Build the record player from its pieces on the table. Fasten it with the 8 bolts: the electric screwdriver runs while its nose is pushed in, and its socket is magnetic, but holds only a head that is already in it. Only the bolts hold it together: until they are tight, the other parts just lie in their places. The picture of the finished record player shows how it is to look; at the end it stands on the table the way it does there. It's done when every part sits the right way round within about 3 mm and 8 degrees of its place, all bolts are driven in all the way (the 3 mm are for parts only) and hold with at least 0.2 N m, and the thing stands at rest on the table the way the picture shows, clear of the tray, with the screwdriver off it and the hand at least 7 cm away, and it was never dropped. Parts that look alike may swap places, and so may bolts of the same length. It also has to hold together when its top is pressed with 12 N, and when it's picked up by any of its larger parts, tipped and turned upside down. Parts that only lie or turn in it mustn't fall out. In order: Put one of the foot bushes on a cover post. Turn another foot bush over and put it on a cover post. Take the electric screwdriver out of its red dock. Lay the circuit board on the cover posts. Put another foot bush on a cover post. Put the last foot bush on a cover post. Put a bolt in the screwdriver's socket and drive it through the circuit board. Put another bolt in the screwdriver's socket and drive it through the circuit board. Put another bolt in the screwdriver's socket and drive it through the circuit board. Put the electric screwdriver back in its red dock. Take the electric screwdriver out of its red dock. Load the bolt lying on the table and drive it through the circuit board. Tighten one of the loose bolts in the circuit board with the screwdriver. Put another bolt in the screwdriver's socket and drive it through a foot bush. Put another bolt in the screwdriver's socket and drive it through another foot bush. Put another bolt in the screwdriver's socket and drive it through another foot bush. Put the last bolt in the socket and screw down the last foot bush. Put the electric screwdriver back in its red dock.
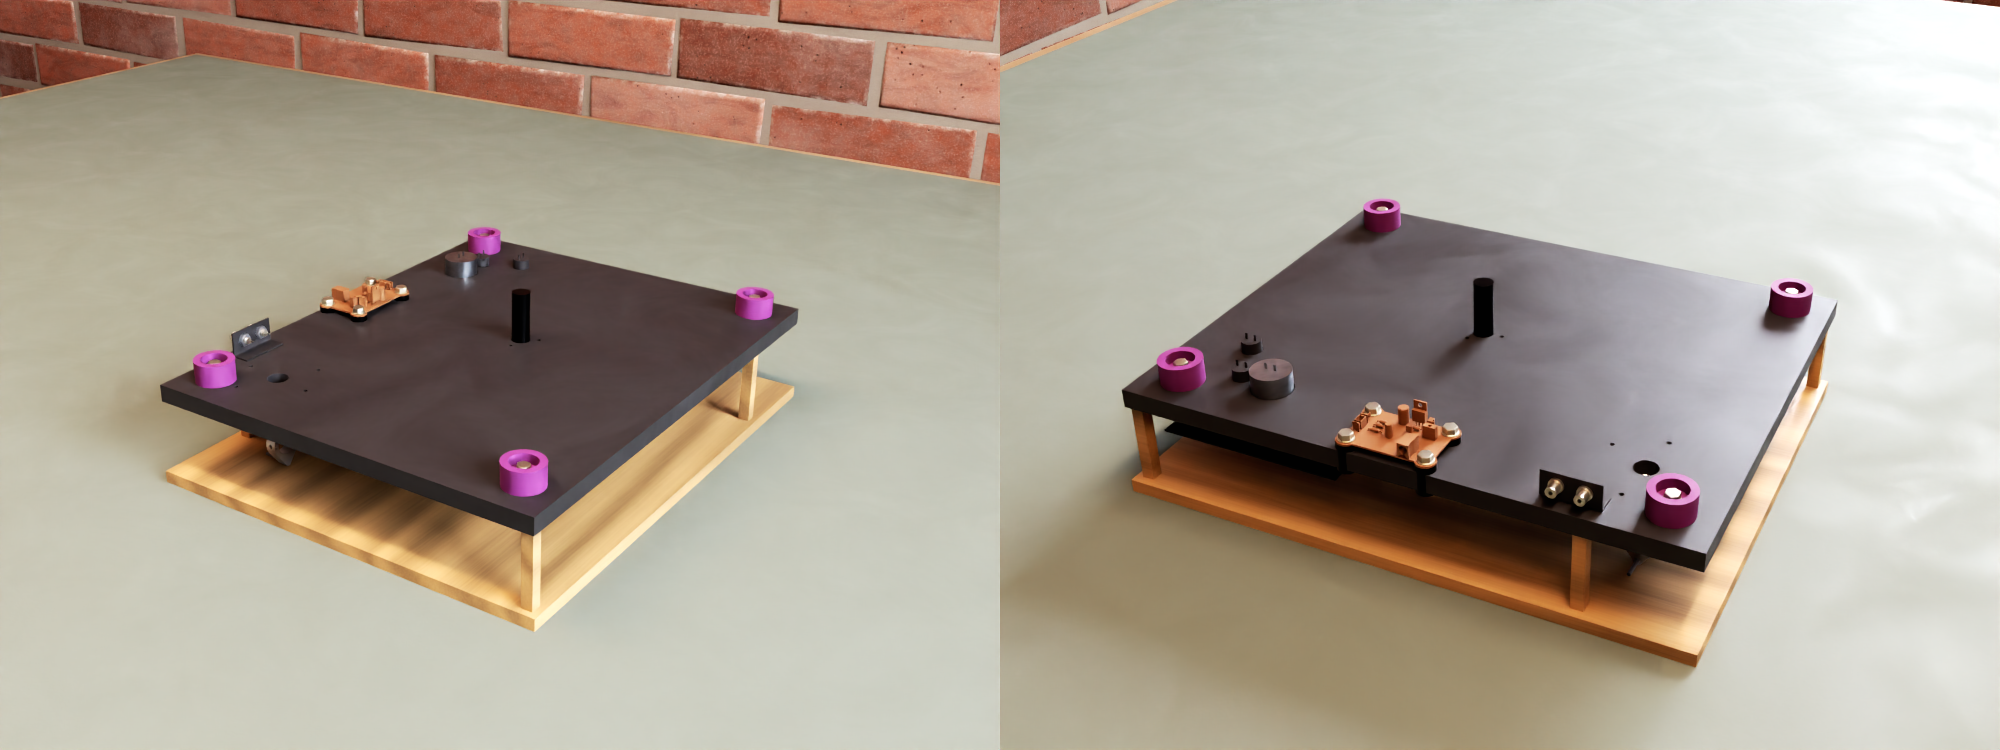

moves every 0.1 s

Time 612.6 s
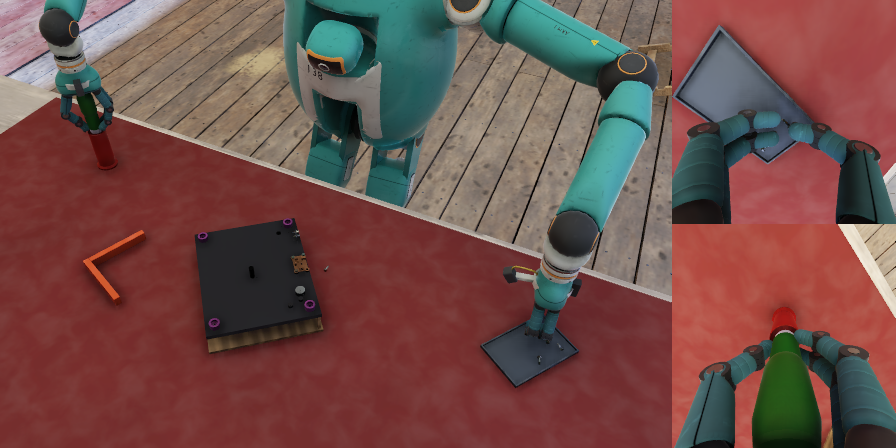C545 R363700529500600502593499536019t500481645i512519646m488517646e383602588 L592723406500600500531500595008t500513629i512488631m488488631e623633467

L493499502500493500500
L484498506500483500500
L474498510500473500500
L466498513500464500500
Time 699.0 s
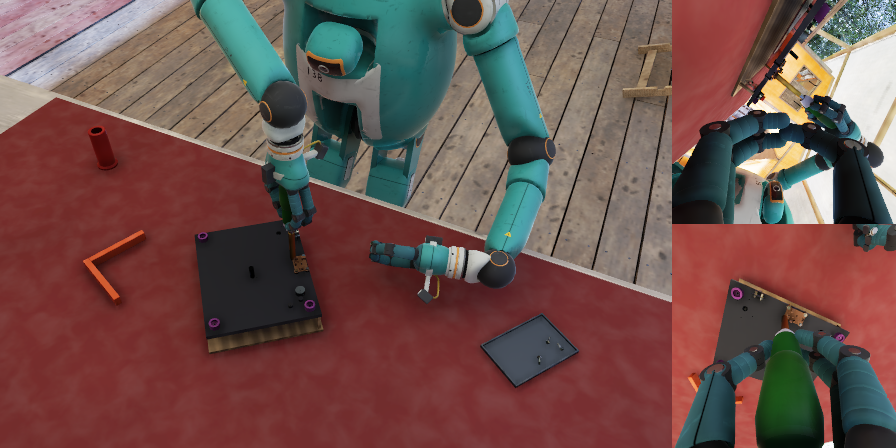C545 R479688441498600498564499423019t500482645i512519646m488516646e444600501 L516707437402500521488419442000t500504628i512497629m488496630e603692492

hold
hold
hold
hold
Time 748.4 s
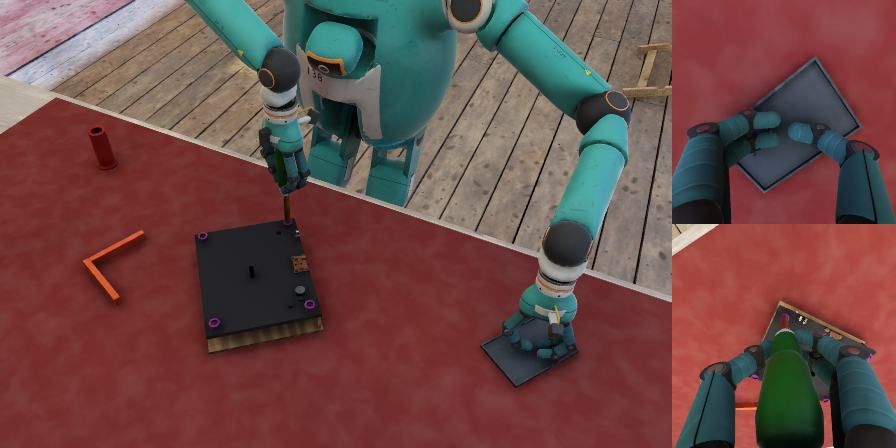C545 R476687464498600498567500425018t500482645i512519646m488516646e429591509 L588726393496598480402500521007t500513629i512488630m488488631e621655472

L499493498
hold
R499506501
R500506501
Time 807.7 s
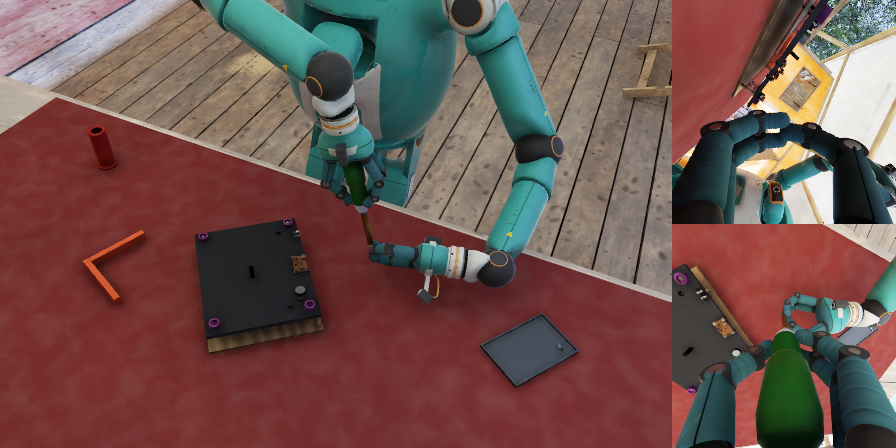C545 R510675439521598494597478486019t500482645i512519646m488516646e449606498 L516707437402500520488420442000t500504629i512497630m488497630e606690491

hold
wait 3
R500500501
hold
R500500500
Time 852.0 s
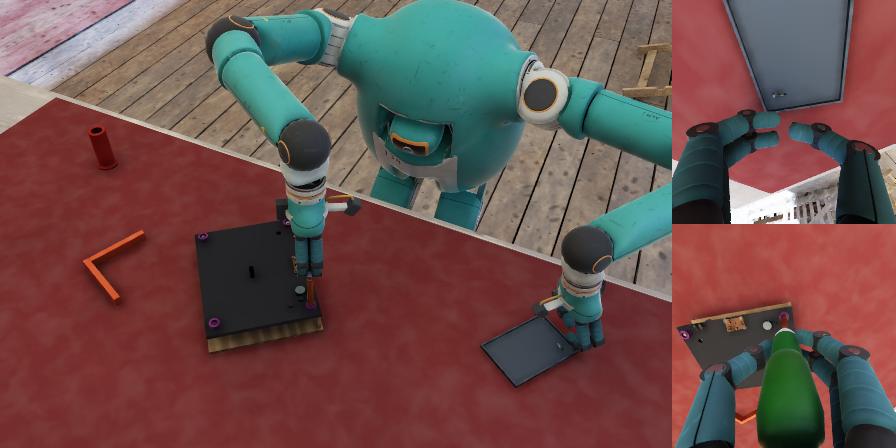C545 R488685412499600499511499401018t500482645i512519646m488516646e457625480 L606721400521598505476500597008t500513629i512488630m488488631e658651433

R499498500
hold
R500500500
hold
hold
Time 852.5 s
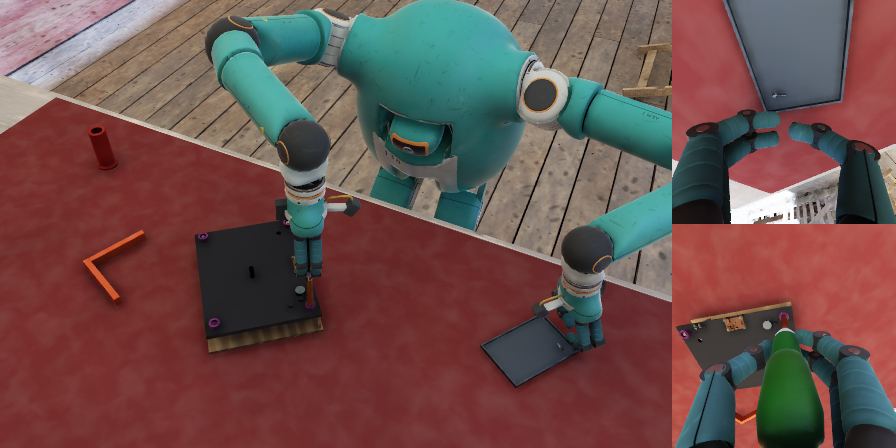C545 R488685412499600499511499401018t500482645i512519646m488516646e457625480 L606721400521598505476500597008t500513629i512488630m488488631e658651433

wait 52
Rm500485494
hold
hold
hold
hold
hold
hold
hold
hold
hold
hold
hold
hold
hold
hold
hold
hold
hold
R500501501 L500502500
R500505501 L502509501
R500508501 L504515501500499501500
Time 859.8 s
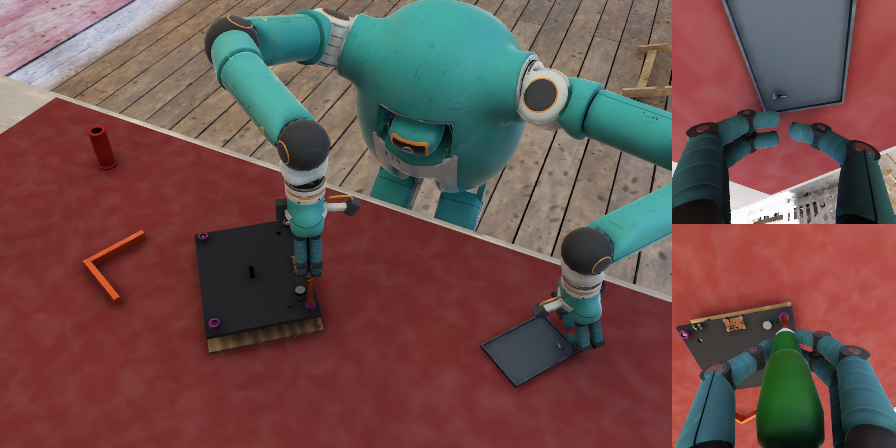C545 R488685412499600498511499401018t500482645i512519646m488516646e456625480 L606723400521598505476500597008t500513629i512488630m488488631e658652433

L503514501
R500506500 L501509500
L499505499
L498503498
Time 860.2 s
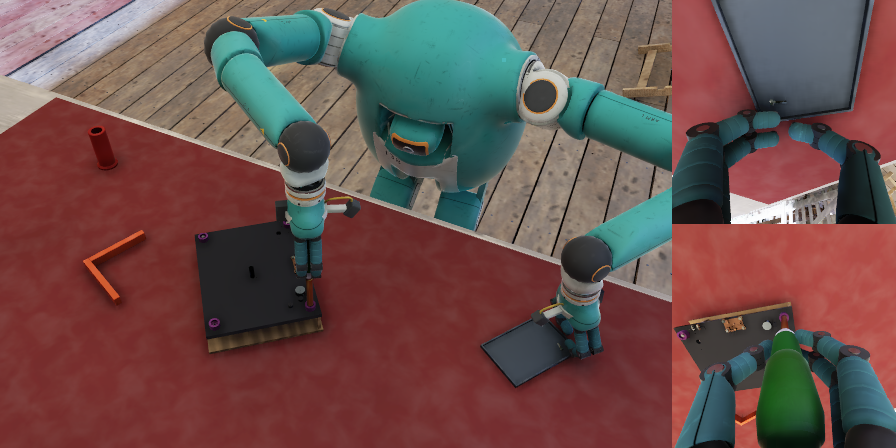C545 R488686412499600498511498401018t500482645i512519646m488516646e456626480 L607727401520598505475500597008t500513629i512488630m488488631e659653433

R500506500 L495501498
L493500498
R499506500 L491499497
R499506501 L492499497
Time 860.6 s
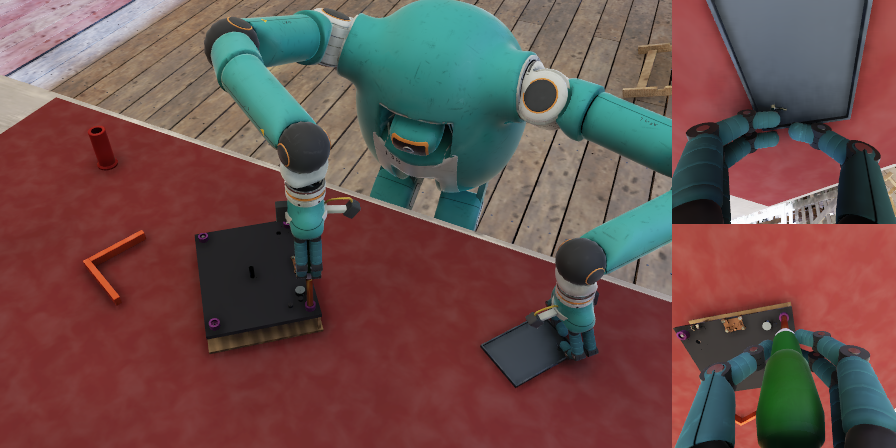C545 R488686412499600498511499401018t500482645i512519646m488516646e456626480 L604728400520598505475500597008t500513629i512488630m488488631e657656432

Le496500497
R500506500 L499499499
R500507500 L501495500
L502494501
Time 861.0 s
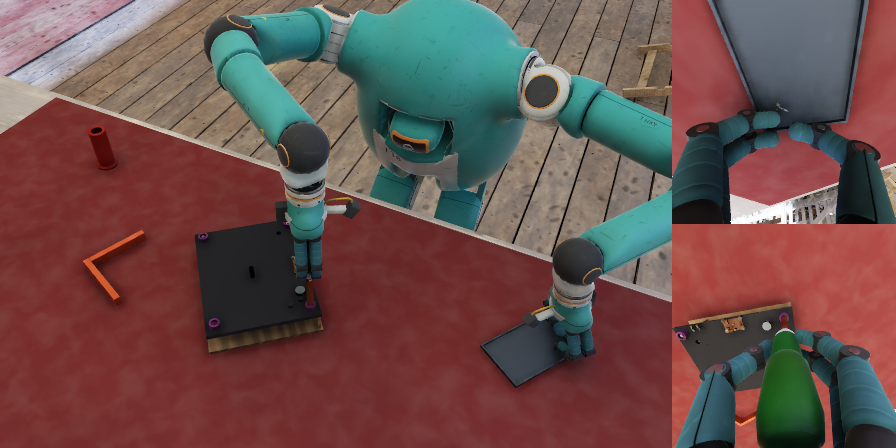C545 R488687412499600498511498401018t500482645i512519646m488516646e456625480 L603727400520598505475500597008t500513629i512488630m488488631e656655431

L501494500
R500507500
hold
hold
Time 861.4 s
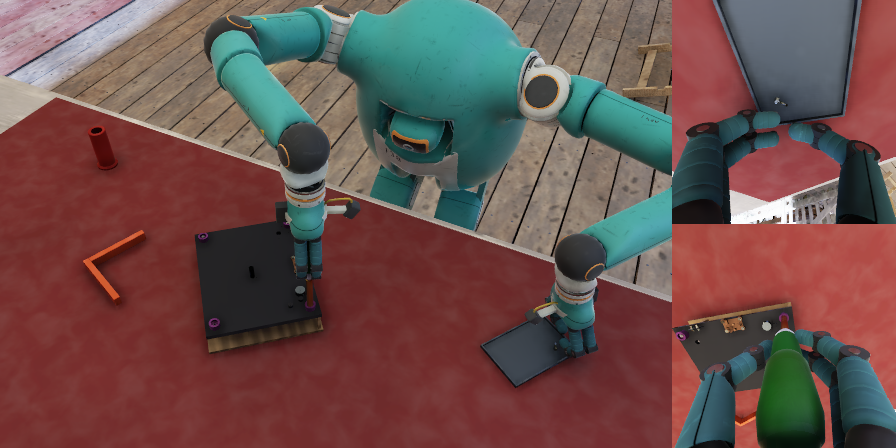C545 R488687412499600498511498401018t500482645i512519646m488516646e456625480 L604725400520598505475500597008t500513629i512488630m488488631e657654431

hold
hold
hold
R500507500
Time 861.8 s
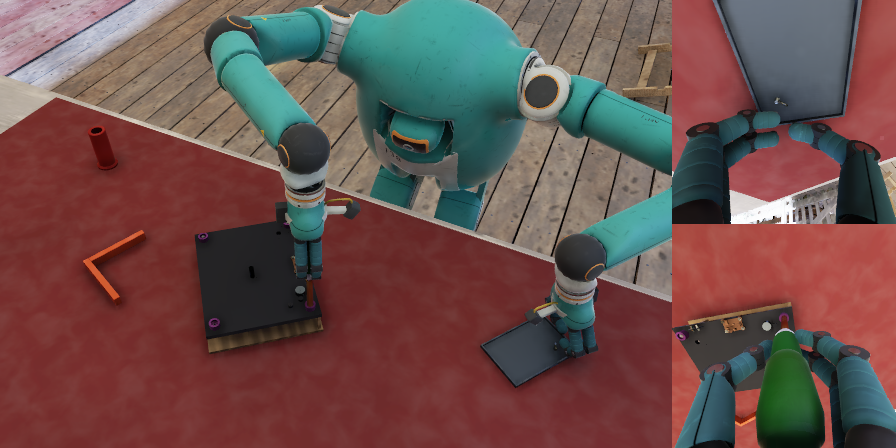C545 R488687412499600498511498401018t500482645i512519646m488516646e456625480 L604725400520598505475500597008t500513629i512488630m488488631e657654431

hold
hold
hold
hold
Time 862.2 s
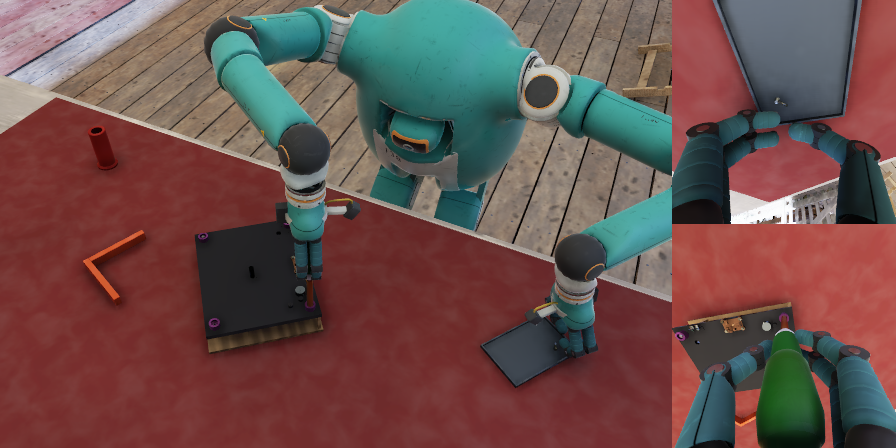C545 R488687412499600498511499401018t500482645i512519646m488516646e456625480 L604725400520598505475500597008t500513629i512488630m488488631e657654431

hold
hold
R500507501
hold
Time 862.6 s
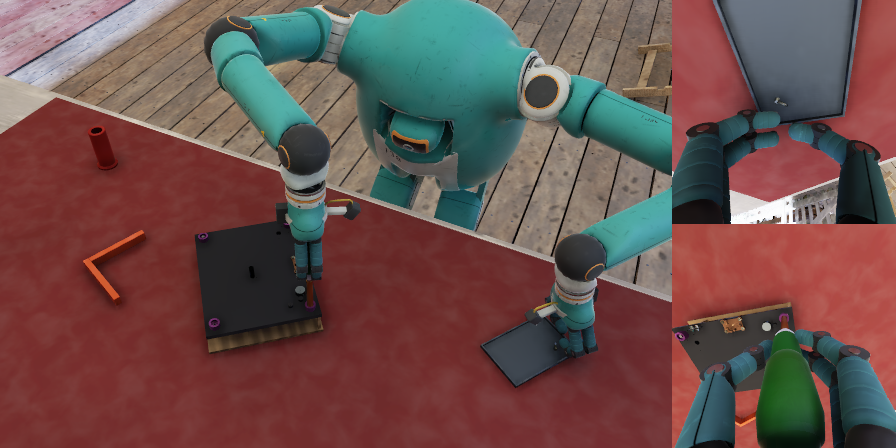C545 R488687412499600498511498401018t500482645i512519646m488516646e456625480 L604725400520598505475500597008t500513629i512488630m488488631e657654431

hold
hold
hold
hold
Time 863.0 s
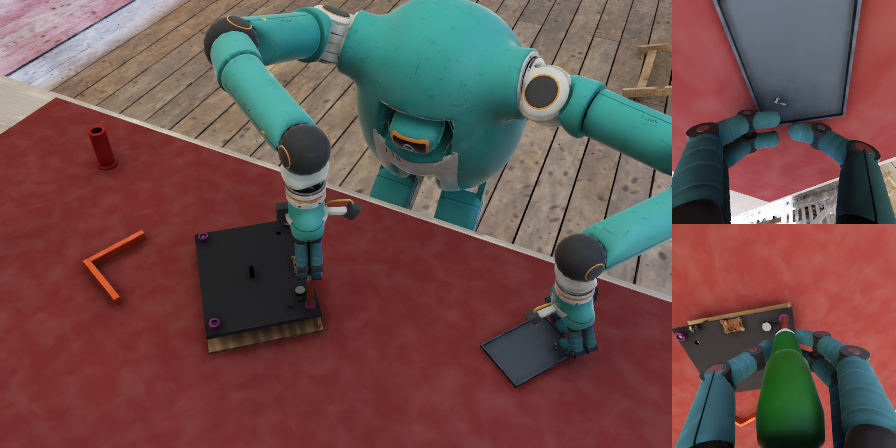C545 R488687412499600498511498401018t500482645i512519646m488516646e456625480 L604725400520598505475500597008t500513629i512488630m488488631e657654431

hold
hold
Ri500480492
Rm500484494
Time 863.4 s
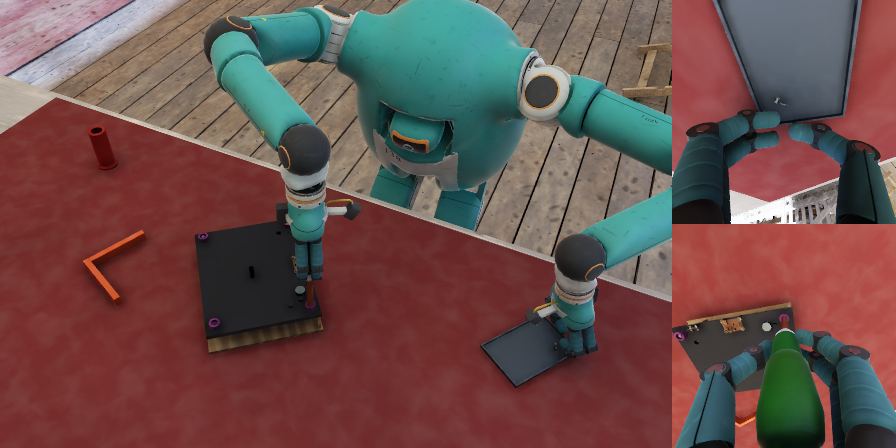C545 R488688412499600498512498401019t500482645i512519646m488516646e456625480 L604725400520598505475500597008t500513629i512488630m488488631e657654431

hold
Ri500479492
hold
hold
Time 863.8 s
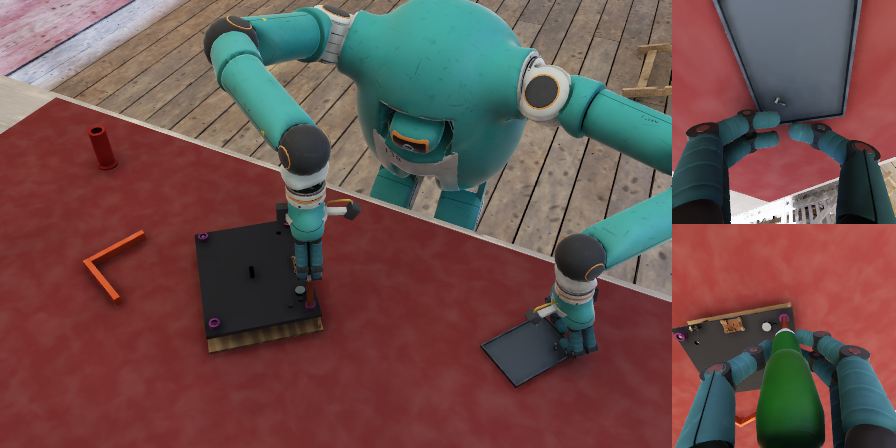C545 R488688412499600498511498401019t500482645i512519646m488516646e456625480 L604725400520598505475500597008t500513629i512488630m488488631e657654431

hold
hold
hold
R500504500
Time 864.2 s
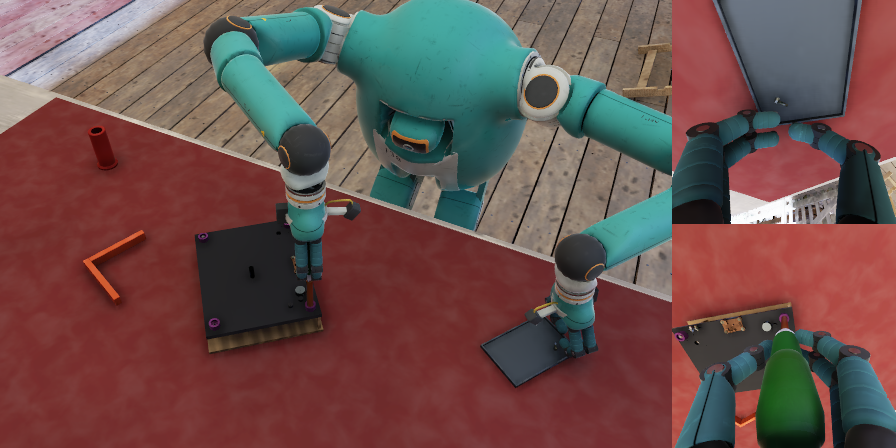C545 R488688412499600498511498401019t500482645i512519646m488516646e456625480 L604725400520598505475500597008t500513629i512488630m488488631e657654431

R500501500
R500499500501498500500
R500499500501492500500
R500499500500491500500
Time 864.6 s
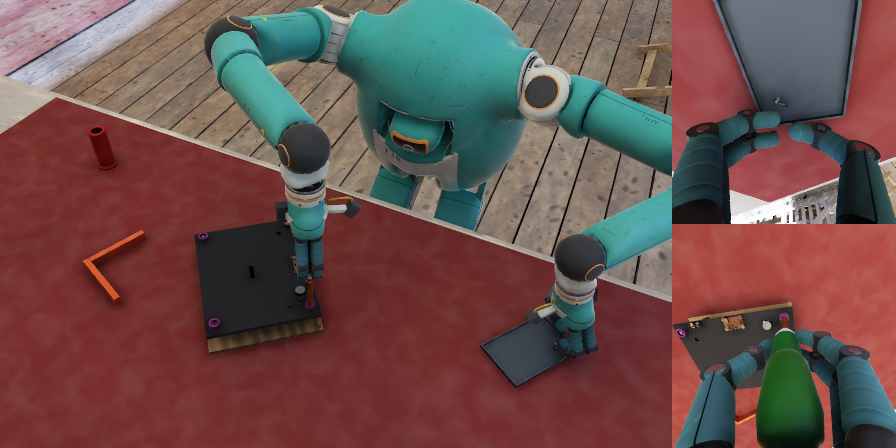C545 R488686412499600499516499401019t500482645i512519646m488516646e456625480 L604725400520598505475500597008t500513629i512488630m488488631e657654431

R500499500500497500500
R500497500500502500500
R500494500
R500491500500501500500
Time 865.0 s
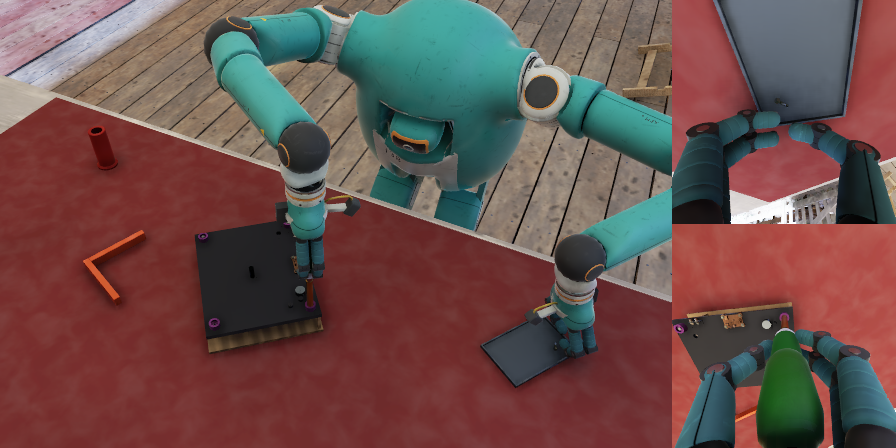C545 R488686411499600499518499402019t500482645i512519646m488516646e456625480 L604725399520598505475500597008t500513629i512488630m488488631e657654431

hold
hold
hold
hold
R500499500
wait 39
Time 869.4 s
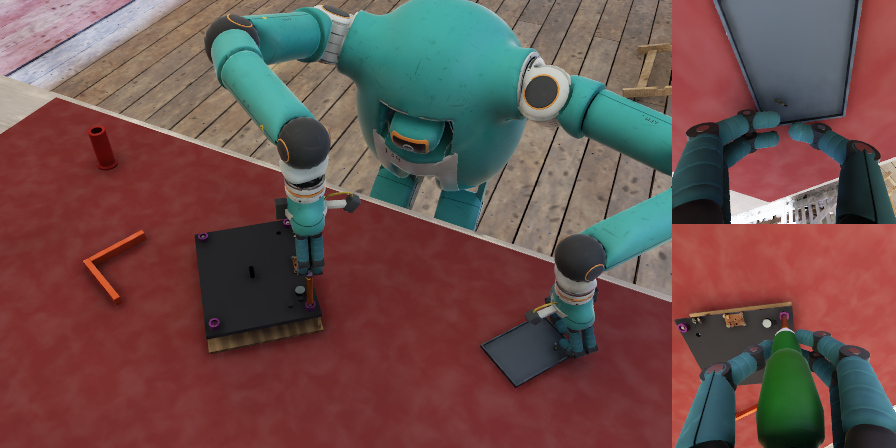C545 R488684411499600499517499401019t500482645i512519646m488516646e457625480 L604725399520598505475500597008t500513629i512488630m488488631e657654431

L500500500500499500500
L500498499498491500500
L499496498496480500500
L498494498495474500500
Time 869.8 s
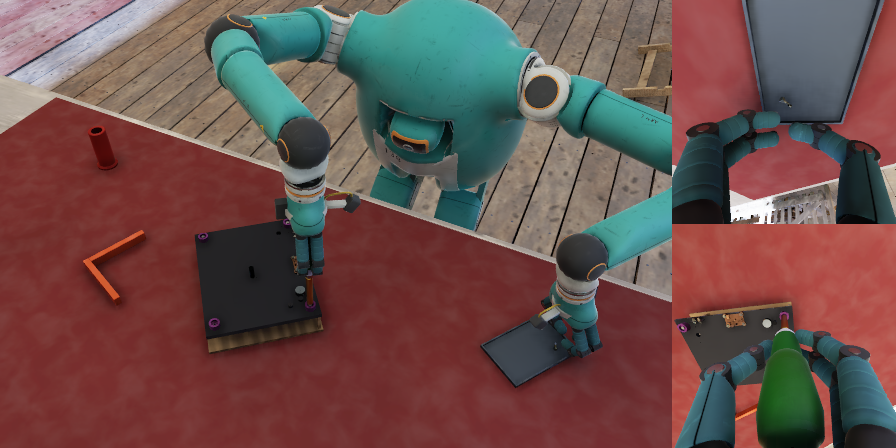C545 R488684411499600499517499401019t500482645i512519646m488516646e457625480 L603724399519598505456504590008t500513629i512488630m488488631e657654432

L498494499494471500500
L498494498493466500500
L497494498493461500500
L497494498493458500500
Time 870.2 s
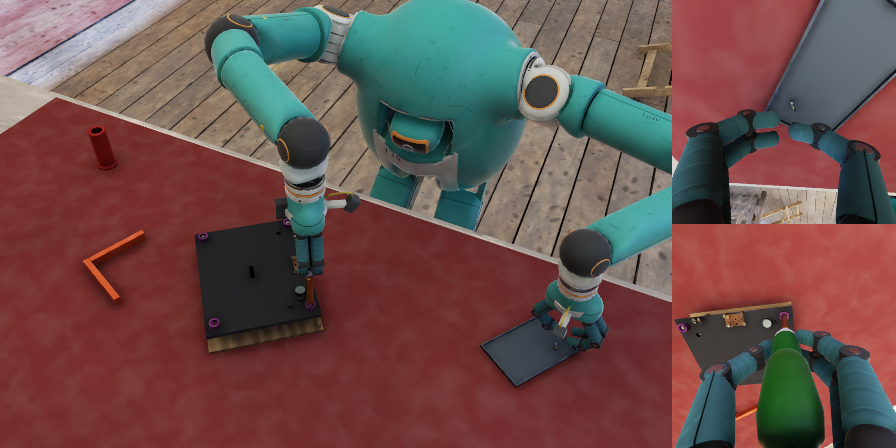C545 R488684411499600499517499401019t500482645i512519646m488516646e457625480 L602721398516599504416511553008t500513629i512488630m488488631e657653432

L497494498493458500500
L497495497493457501500
L497496497493457501500
L498497498494457500500
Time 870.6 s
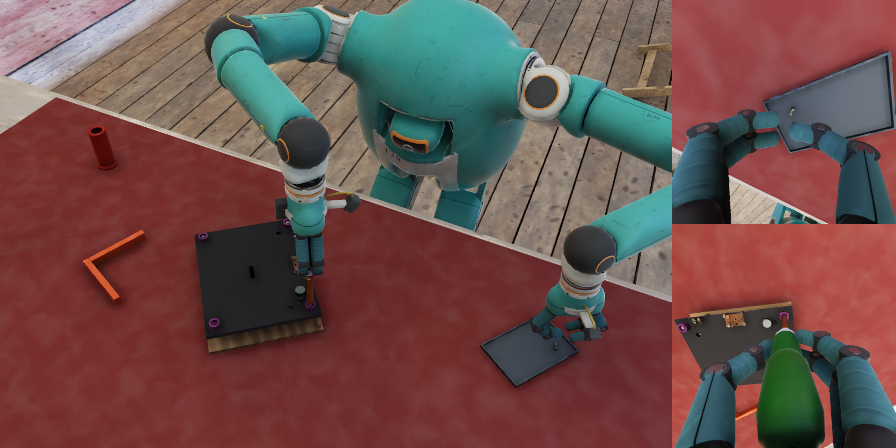C545 R488684411499600499517499401019t500482645i512519646m488516646e457625480 L601719397513599504401513490008t500513629i512488630m488488631e657652432

L498498498494457500500
L497499498494457501500
L497499498495457501500e500496501
L497500498495457501500
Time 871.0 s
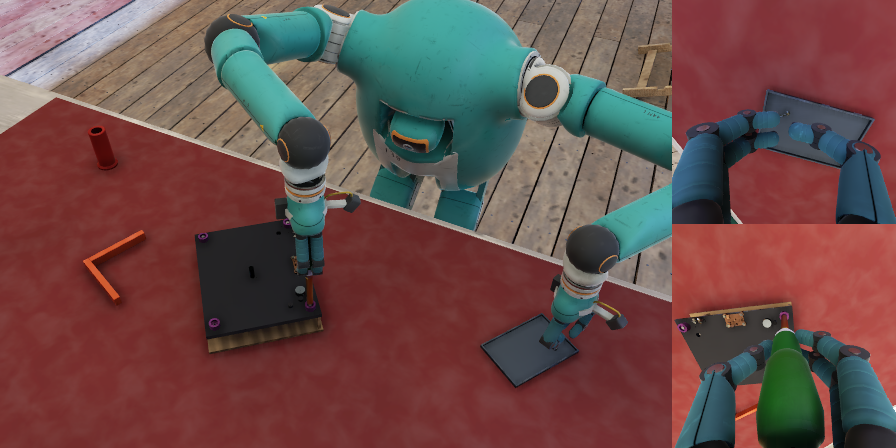C545 R488684411499600499517499401019t500482645i512519646m488516646e457625480 L599719396509600503429509430008t500513629i512488630m488488631e658652432

Rm500484493 L497501497495457501500
L497502498496457501500
L497502498496457502500
L497503498497457502500
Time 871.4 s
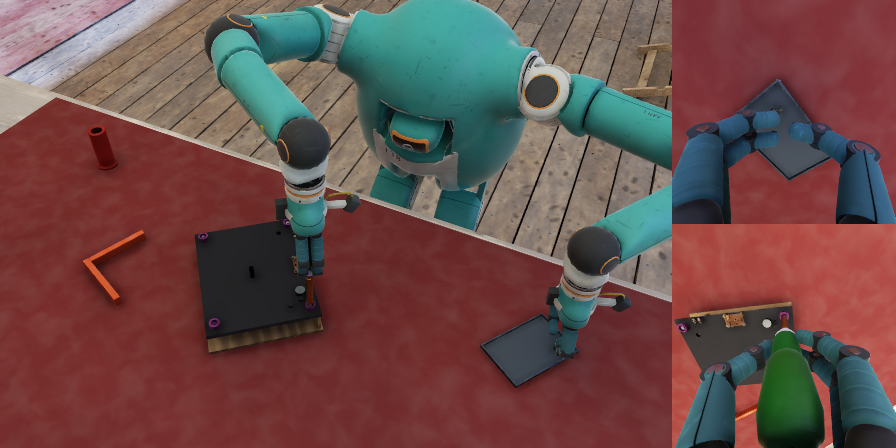C545 R488684411499600499517499401019t500482645i512519646m488516646e457624480 L598720395506600502487502401008t500513629i512488630m488488631e658652433

L497503497497457501500
L497504497497456502500
L497505497498457502500
L498505498499462501500
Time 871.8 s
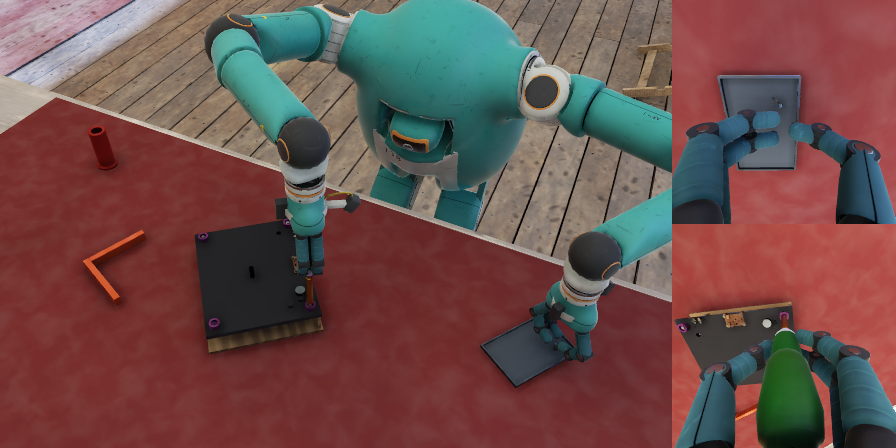C545 R488684411499600499517499401019t500482645i512519646m488516646e457624480 L596722394503600501549500413008t500513629i512488630m488488631e658653432

L498505498499467501500
L498505498498470502500e500498500
L498504498499473502500
L499502499500483501500
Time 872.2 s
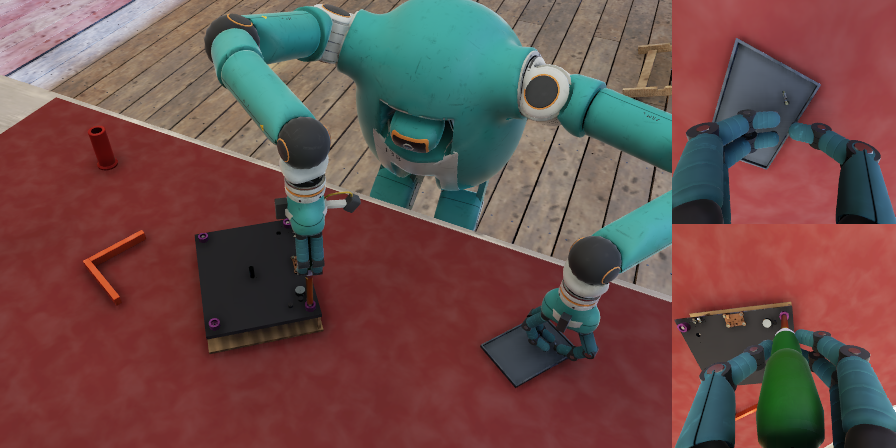C545 R488684411499600499517499401019t500482645i512519646m488516646e457624480 L595723393500600501581500442008t500513629i512488630m488488631e658653432

L500501500500494500500
hold
hold
L501500500500500500500
hold
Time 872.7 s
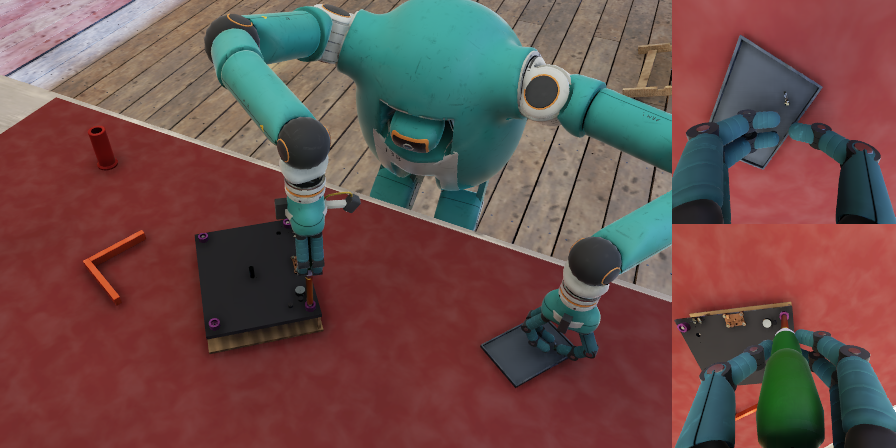C545 R488684411499600499517499401019t500482645i512519646m488516646e457624480 L596724393500600500583500444008t500513629i512488630m488488631e658653432

L500500500
hold
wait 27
L504503505500503500500
L508507512500506500500
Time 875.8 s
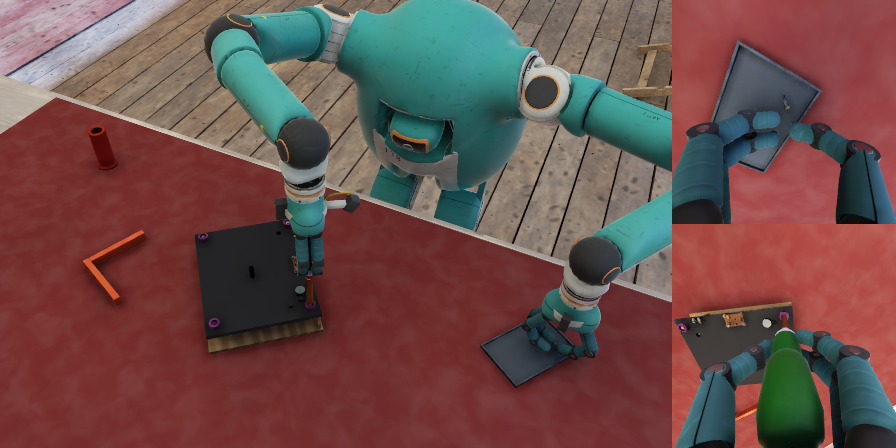C545 R488684411499600499517499401019t500482645i512519646m488516646e457624480 L597725394500600500581500441008t500513629i512488630m488488631e658653433

L510508515500508500500
L510508514500508500500
L507507509500505500500
L503507503
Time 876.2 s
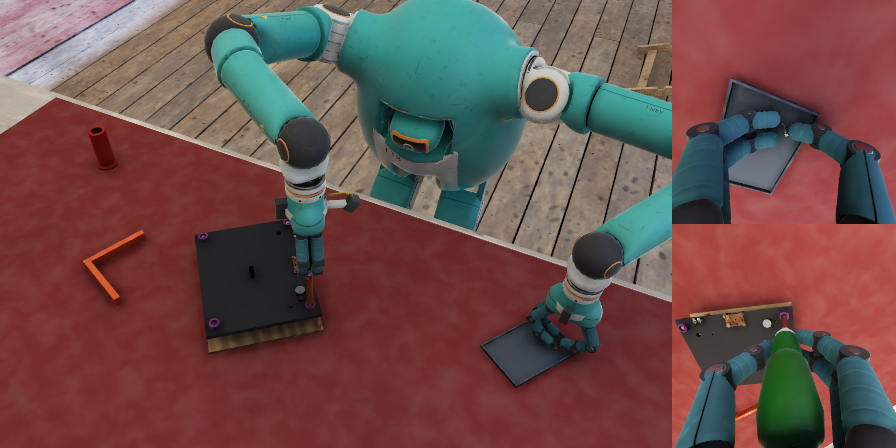C545 R488684412499600499517499401019t500482645i512519646m488516646e457624480 L600728399500600500575500434008t500513629i512488630m488488631e661649436

L500507500
L500505500
L500503501
hold
hold
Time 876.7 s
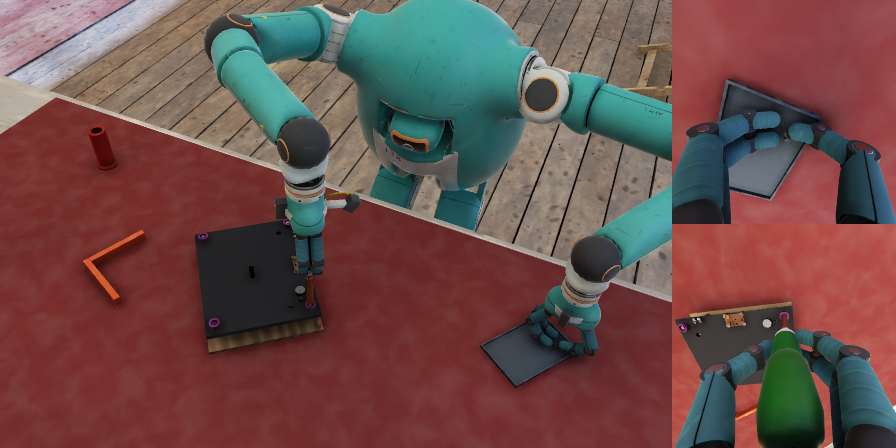C545 R488684412499600499517499401019t500482645i512519646m488516646e457624480 L600730399500600500575500434008t500513629i512488630m488488630e661650436

Lt500494500i500505500m500505500
hold
hold
Ri500479491 Lt500496500i500504500m500504500
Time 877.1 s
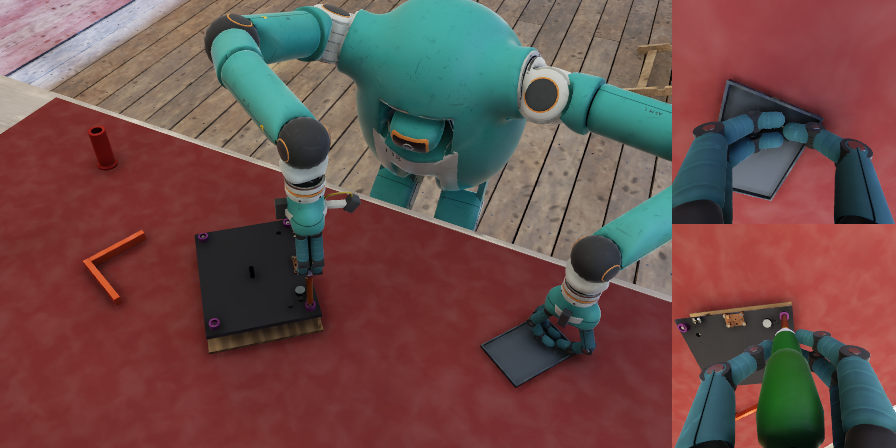C545 R488684412499600499517499401019t500482645i512519646m488516646e457624480 L600730399500600500575500434000t500508629i512493630m488493630e661650436

L500500500t500501500i500501500m500501500
L500499500t500497498i500503499m500503499
L500497500t500494496i500505497m500505497
L500493500t500493496i500506497m500506497
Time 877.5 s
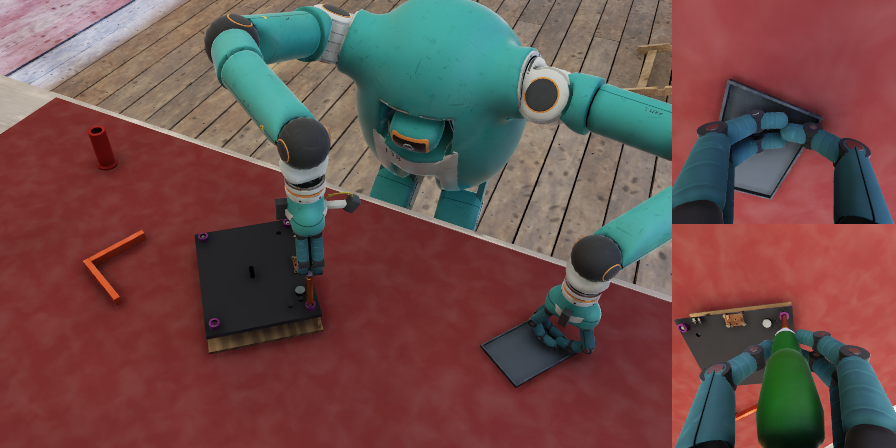C545 R488684411499600499517499401019t500482645i512519646m488516646e457624480 L600729399500600500575500434000t500505628i512496629m488495629e661649436

L500493500t500496498i500504499m500504499
Lt500496498i500503499
L500499500t500495497i500504498m500505498
Lt500494496
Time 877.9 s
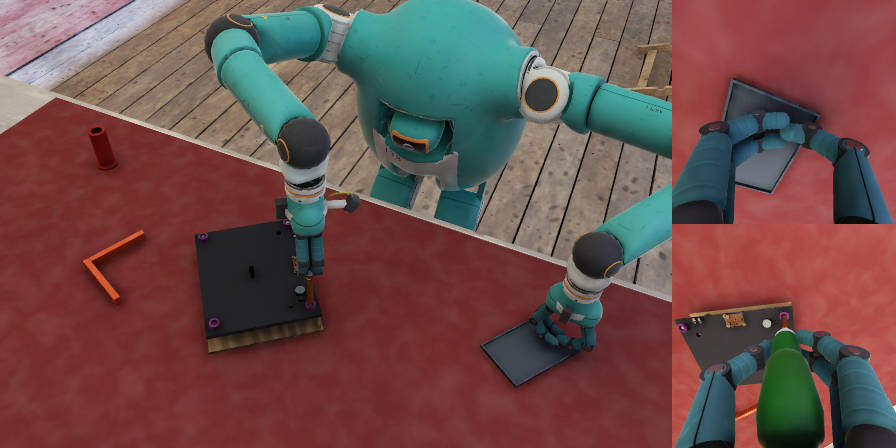C545 R488684411499600499517499401019t500482645i512519646m488516646e457624480 L600727399500600500575500434000t500505628i512497629m488496630e661649437

Li500505497m500506497
hold
hold
Lt500493496i500504498
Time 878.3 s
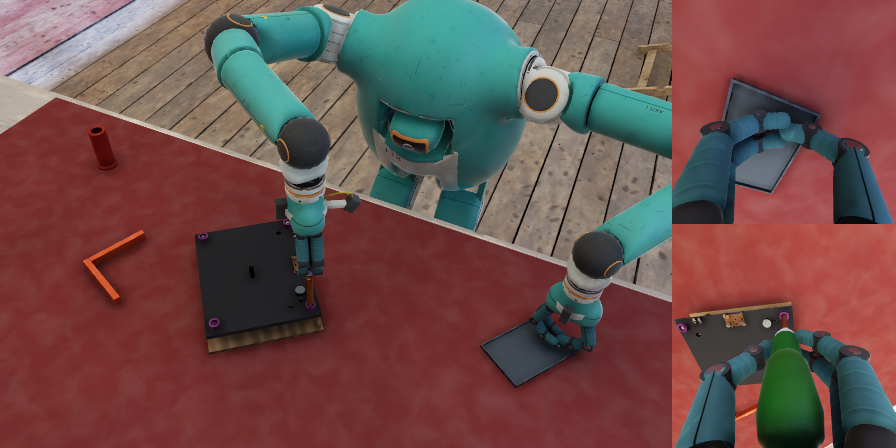C545 R488684411499600499517499401019t500482645i512519646m488516646e457624480 L600727399500600500575500434000t500505628i512498629m488496630e661649437

hold
Lt500494496
Lt500495496m500505497
Lt500495497i500503498m500505498
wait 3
Lt500495497
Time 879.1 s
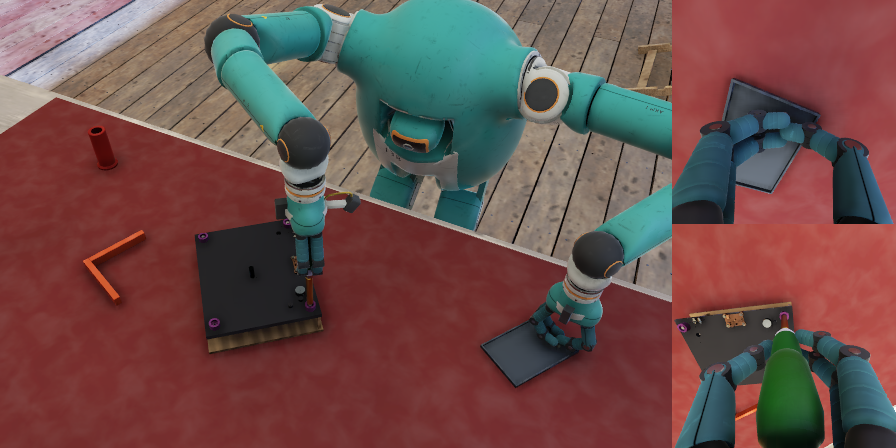C545 R488684411499600499517499401019t500482645i512519646m488516646e457624480 L600727399500600500575500434000t500505629i512497629m488496630e661649437

Lm500504498
hold
Li500503499
R500497500 L496498505500505504500
R500495500 L488495513501513510500
R503489502500500499500 L482493519501519515500t500496497
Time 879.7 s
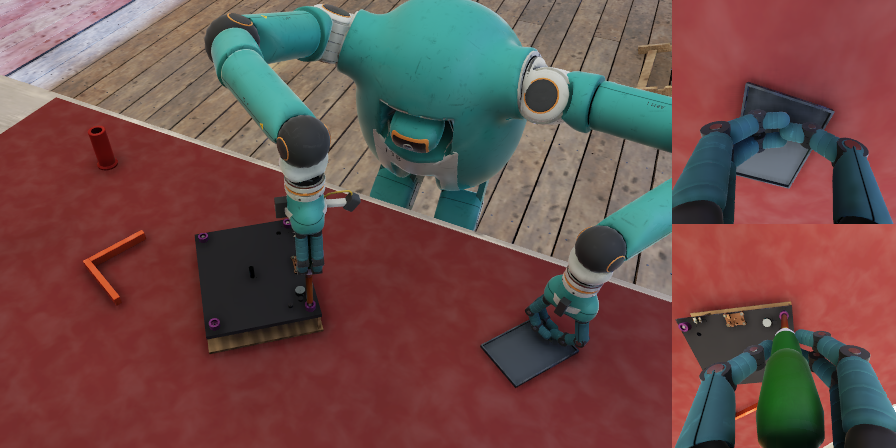C545 R488683412499600499517499401019t500482645i512519646m488516646e457624480 L596726403491600502565508425000t500504629i512497630m488496630e662646438

R508482506500500498500 L477492521500522518500i500503498
R518477512499500496500 L473491522499524521500
R528476518498501493500 L470490523497526523500
R535477521498501491500e495486511 L468490522494527524500
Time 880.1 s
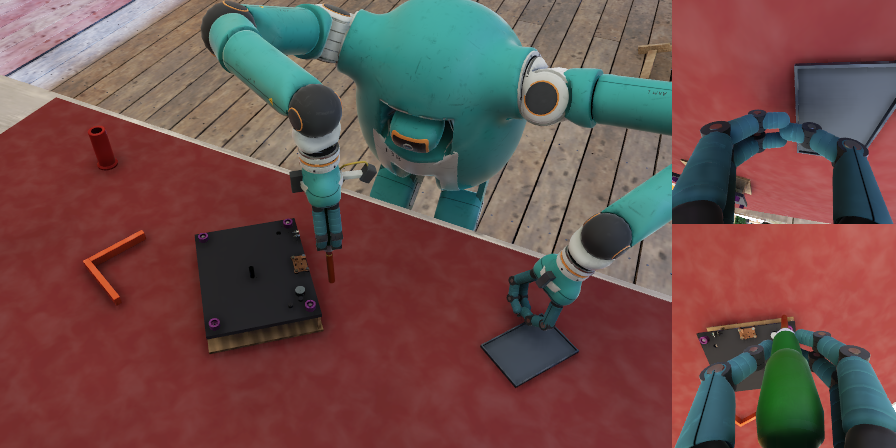C545 R498673417507600497516496401019t500482645i512519646m488516646e455620483 L583722413461592508528520406000t500505629i512497630m488496630e664638443

R538478522498500491500 L466492520492526525500
R535485520498500491500 L465492517490525526500
R525496515499500493500 L464491515488523526500
R515504509500500496500 L460491512485522527500
